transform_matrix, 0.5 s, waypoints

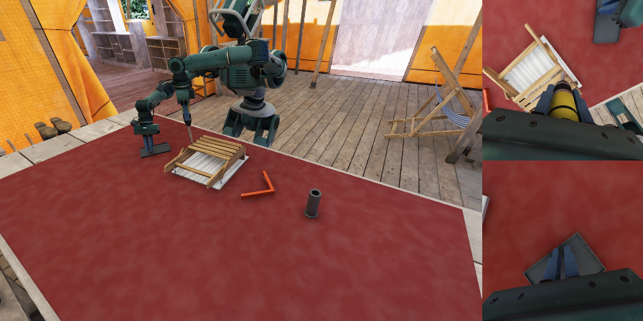R 594 -186 34, 30 22 -93, 58 -81 0, 9. L 498 30 224, 1 -1 -100, -71 -71 0, 34. Base. Camera 1087 734 598, -67 -48 -57, -57 82 -2
right matrix: 0.756 0.580 0.302 0.594 0.537 -0.814 0.220 -0.186 0.374 -0.004 -0.927 0.034; gripper: 0.009
left matrix: 0.707 -0.707 0.005 0.498 -0.707 -0.707 -0.005 0.030 0.007 0.000 -1.000 0.224; gripper: 0.034
base: 0.000 0.000 0.000

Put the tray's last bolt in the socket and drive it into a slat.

right matrix: 0.671 0.692 0.267 0.596 0.641 -0.722 0.261 -0.186 0.373 -0.004 -0.928 0.023; gripper: 0.019
left matrix: 0.711 -0.703 0.009 0.498 -0.703 -0.711 -0.006 0.029 0.010 -0.002 -1.000 0.218; gripper: 0.000
base: -0.001 0.001 0.000
